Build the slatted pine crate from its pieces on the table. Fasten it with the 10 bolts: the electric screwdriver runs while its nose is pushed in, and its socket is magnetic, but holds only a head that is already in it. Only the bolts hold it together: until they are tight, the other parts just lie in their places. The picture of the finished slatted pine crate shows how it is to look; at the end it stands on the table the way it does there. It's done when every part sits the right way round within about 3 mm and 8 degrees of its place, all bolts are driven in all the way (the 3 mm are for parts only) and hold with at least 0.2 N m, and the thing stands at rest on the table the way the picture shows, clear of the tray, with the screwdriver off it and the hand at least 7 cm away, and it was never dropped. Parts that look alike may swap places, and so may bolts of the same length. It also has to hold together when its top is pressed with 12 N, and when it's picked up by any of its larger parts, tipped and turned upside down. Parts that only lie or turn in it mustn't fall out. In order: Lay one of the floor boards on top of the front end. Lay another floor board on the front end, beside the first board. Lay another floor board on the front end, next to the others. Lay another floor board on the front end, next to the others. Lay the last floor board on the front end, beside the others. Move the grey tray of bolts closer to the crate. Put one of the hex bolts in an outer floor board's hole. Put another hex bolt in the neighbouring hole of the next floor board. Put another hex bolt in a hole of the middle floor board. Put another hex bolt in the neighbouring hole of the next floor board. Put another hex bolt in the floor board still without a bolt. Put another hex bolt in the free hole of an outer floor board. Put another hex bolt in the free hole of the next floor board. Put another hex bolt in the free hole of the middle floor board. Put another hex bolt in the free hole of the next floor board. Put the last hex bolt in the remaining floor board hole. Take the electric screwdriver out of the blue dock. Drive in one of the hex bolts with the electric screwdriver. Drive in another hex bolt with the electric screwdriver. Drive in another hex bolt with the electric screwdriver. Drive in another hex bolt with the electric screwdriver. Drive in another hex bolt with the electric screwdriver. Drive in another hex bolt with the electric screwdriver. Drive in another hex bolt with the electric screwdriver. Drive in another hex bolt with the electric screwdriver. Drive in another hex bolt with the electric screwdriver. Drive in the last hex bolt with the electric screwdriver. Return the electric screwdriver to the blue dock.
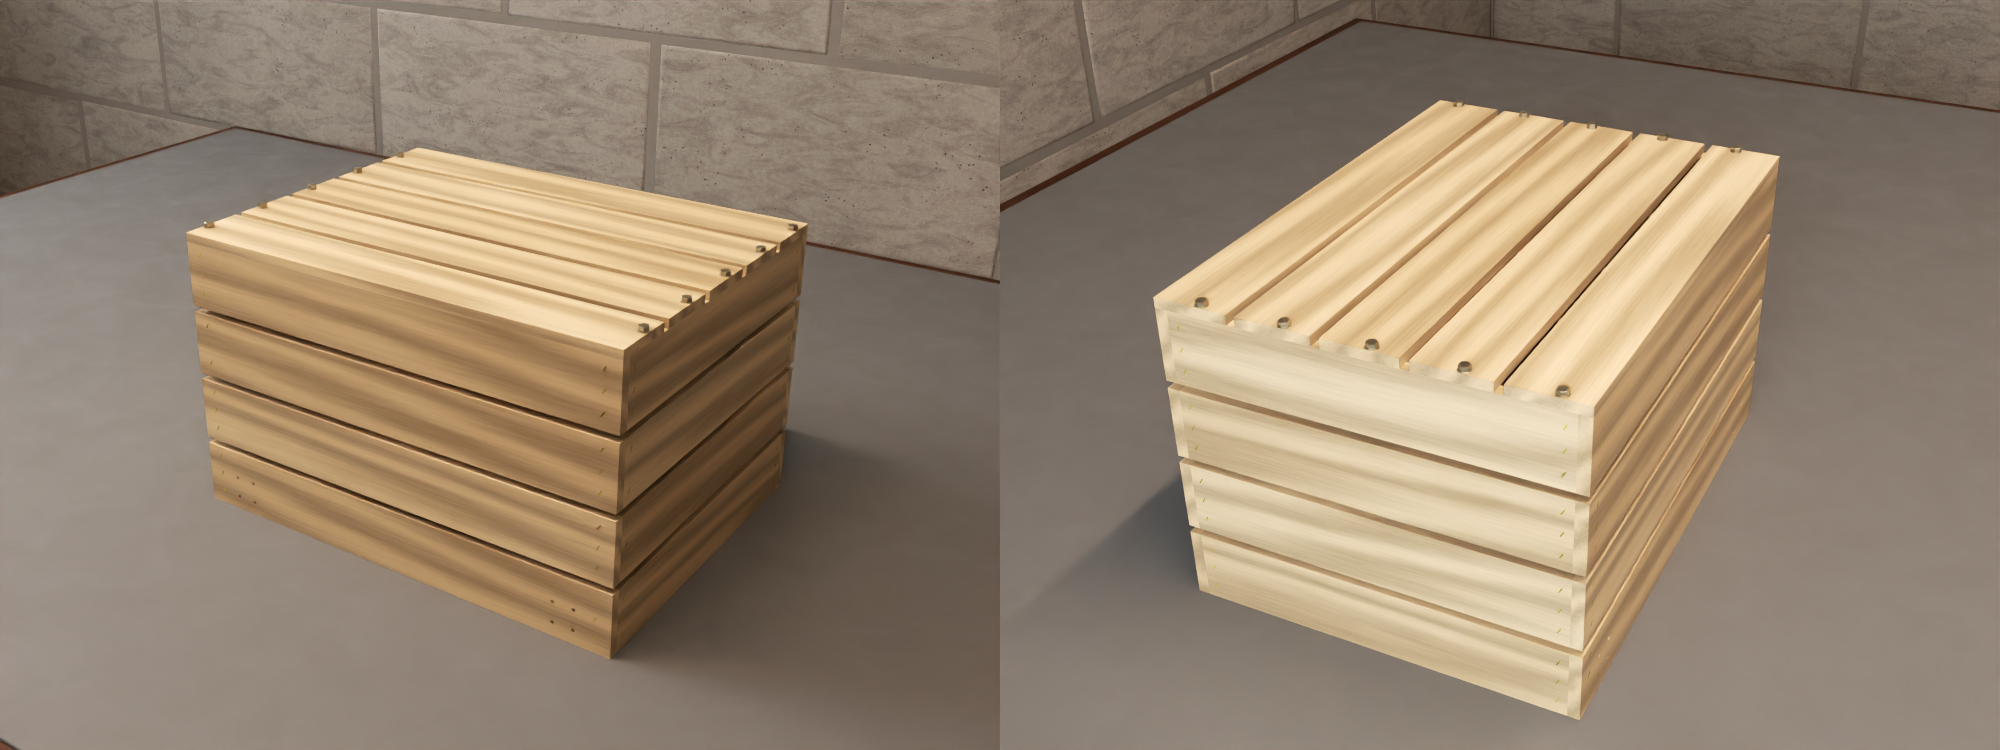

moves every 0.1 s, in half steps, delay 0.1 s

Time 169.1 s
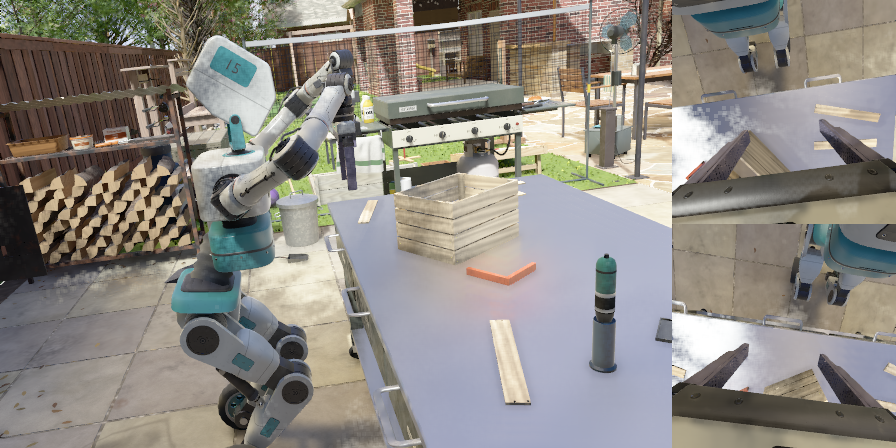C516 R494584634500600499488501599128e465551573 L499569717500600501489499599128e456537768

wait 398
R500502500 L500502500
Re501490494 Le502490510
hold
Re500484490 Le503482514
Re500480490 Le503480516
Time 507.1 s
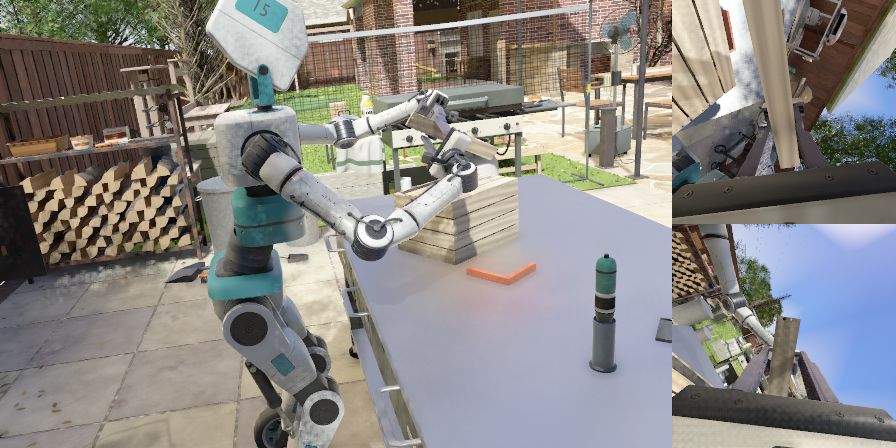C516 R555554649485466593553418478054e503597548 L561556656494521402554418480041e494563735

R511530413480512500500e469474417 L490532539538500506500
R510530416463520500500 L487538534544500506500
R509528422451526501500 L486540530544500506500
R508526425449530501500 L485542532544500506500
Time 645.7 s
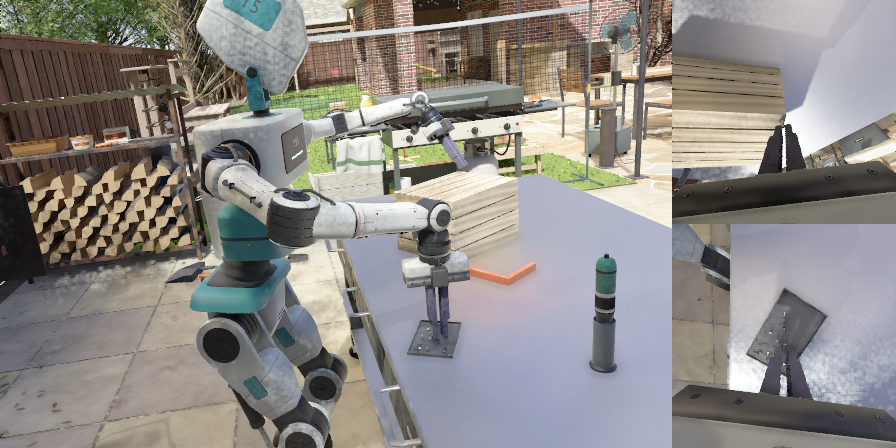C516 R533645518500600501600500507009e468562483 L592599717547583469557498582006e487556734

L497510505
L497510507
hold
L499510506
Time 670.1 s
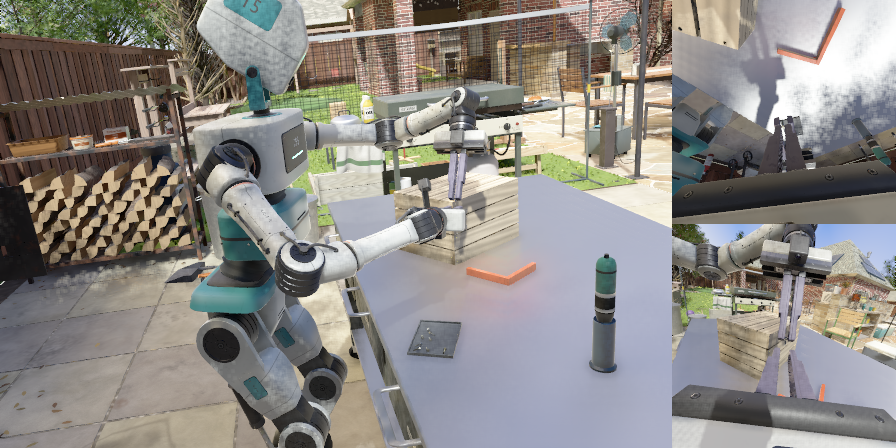C516 R558600592544517588589503455016e465588491 L559590596478585452591500458006e527558680

R475524452498510546500 L528484580506472499500
R481526459500514553500 L536494596508466500500
R482526467500516557494e504426470 L536498598508466500500
R482526467499518558500 L536498596508466500500
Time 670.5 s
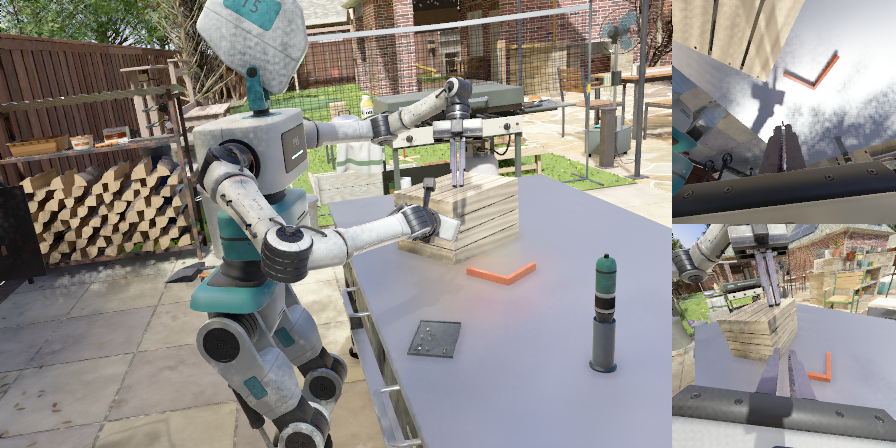C516 R554605584543532584579531447016e463578485 L565587613489587452598500478006e525557691

R484526467496522556500 L534500599508466500500
R482526467498524554500 L534500599506466499500
R482526467497526552500 L536498598504464499500
R482526467495528552500 L538498598504464499500
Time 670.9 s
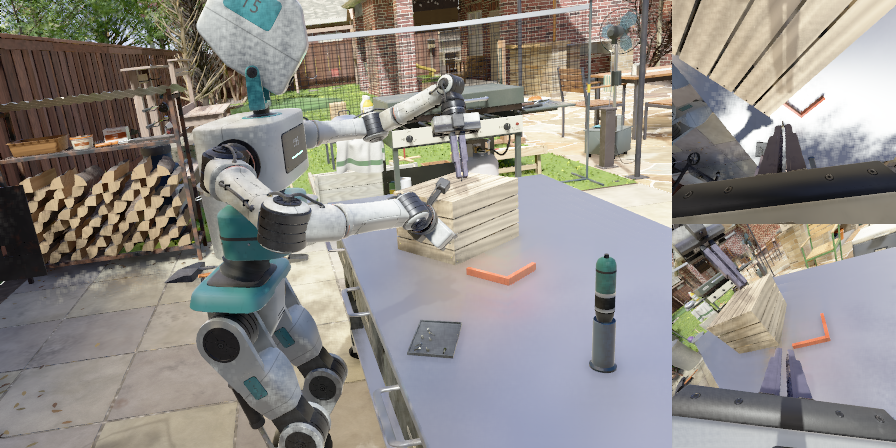C516 R549611575539553575545560434009e465561480 L574587638503589455600500508006e516556708

R482524467495532552500 L538500598503464497500
R482524467495534550500 L537500600502464498500
R482524467494536546500 L535498601502464498500
R482524467492538545500 L535498601500464498500
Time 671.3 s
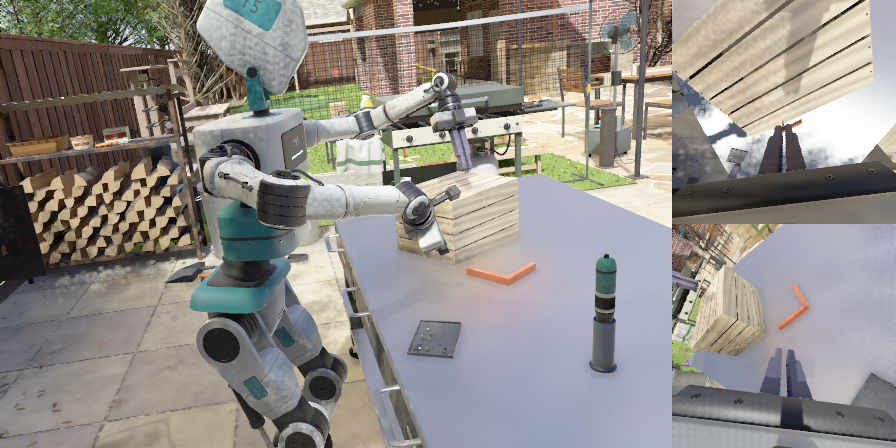C516 R545617568534569563503567425009e466551480 L582587660517590459594499535006e509555717

R482524465492538545500 L535496601499464496500
R482524465491540543500 L535496601497466497500
R482524465491544541500 L536498596497466497500
R482524465488546538500 L536498596495464495500
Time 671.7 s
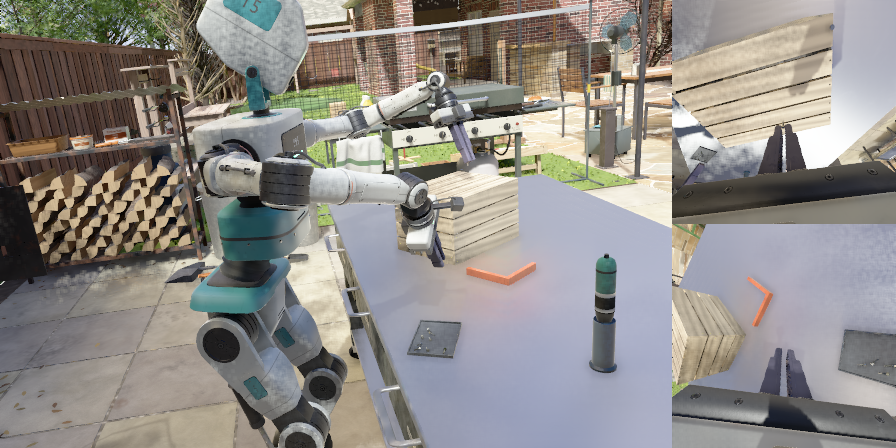C516 R541622560527583549459556428009e469544482 L590586682529588463581498559006e504554723

R482524463487546536500 L536500598495464495500
R480522466487546534500 L534508595495466495500
R482522465487548532500 L529520584495470495500
R484520465484550528500 L520534563497478497500
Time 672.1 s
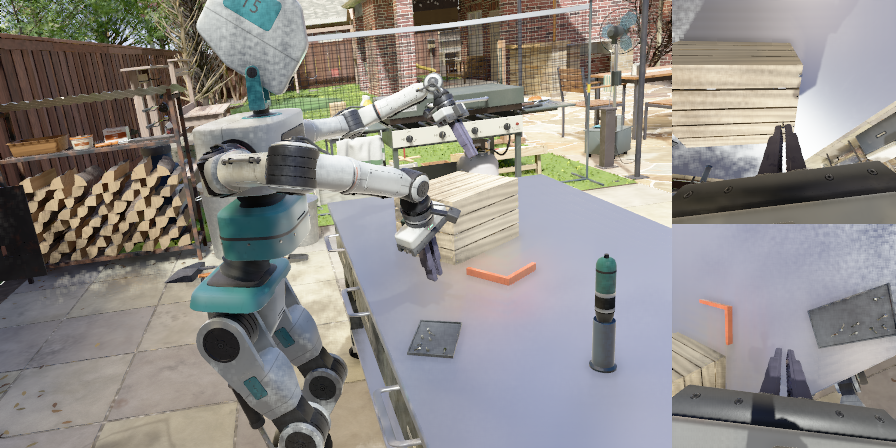C516 R537626553519592534427537442009e471540484 L597587700540586468565499576006e500554726

R482520463483550526500e521474522 L513542542500486498500
R482522463483552524500 L506540519
R482522463482552522500 L501532506500498500500
R482524463480552519500 L500516500
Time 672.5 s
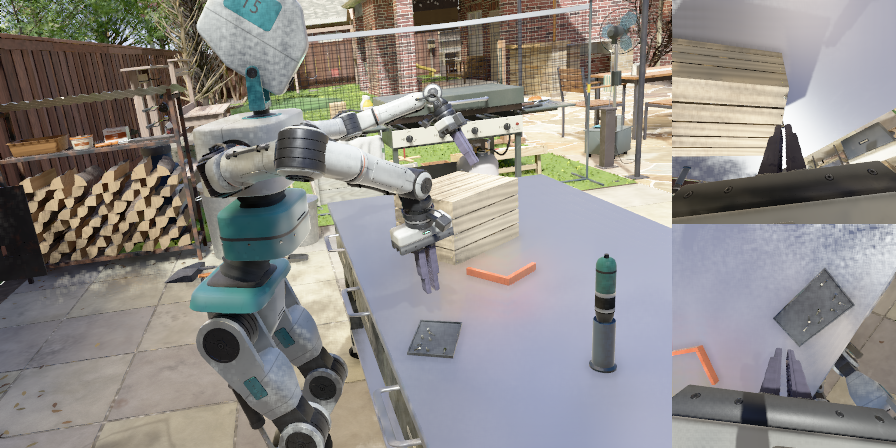C516 R533631545510598516405515472009e475535488 L599596708543585471558499581006e498557728

R482530467479548517500
R486544474485536514500e524522517
R490554484490524508500 Le497494503
R494546493495514503500
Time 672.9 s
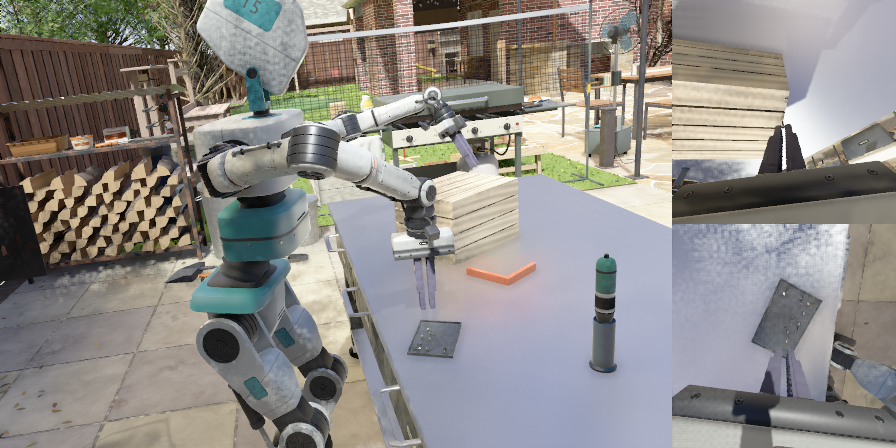C516 R530639539502600501400502503009e480536493 L599597708543585470558499582006e498557728

R498530498
R500514500500500500500
hold
hold
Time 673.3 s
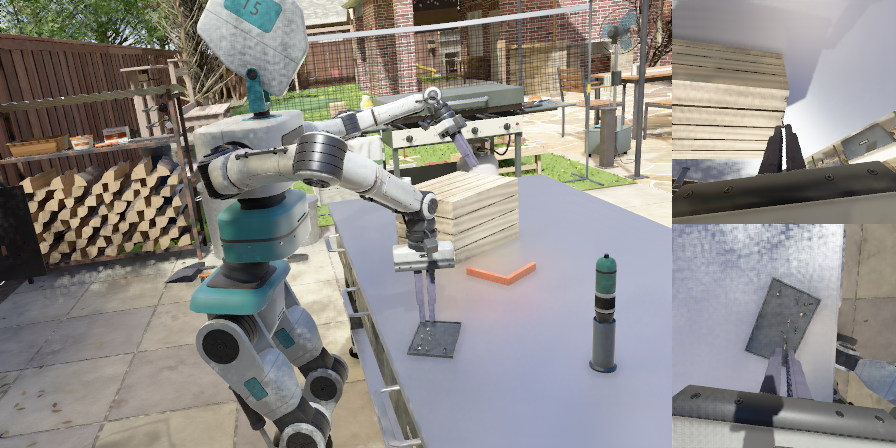C516 R529645538501600500400501507009e482540494 L599597708543585471558499582006e497556728

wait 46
L502502498
L502506498
L502510498
L502512500
